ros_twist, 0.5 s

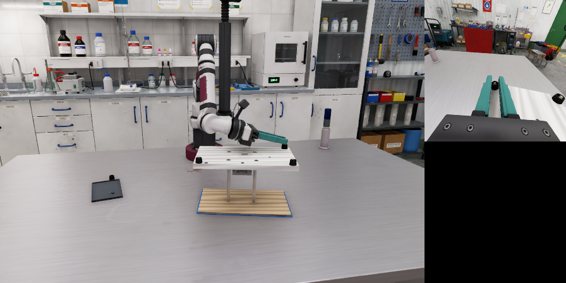R 413 196 185, 6 96 -26, 100 -6 0, 15. Camera 1274 -168 449, -95 15 -28, 16 99 -1

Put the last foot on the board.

twist: {linear: {x: 0.011, y: -0.026, z: 0.049}, angular: {x: -0.03, y: 0.01, z: -0.04}}
gripper: {position: 0.015}
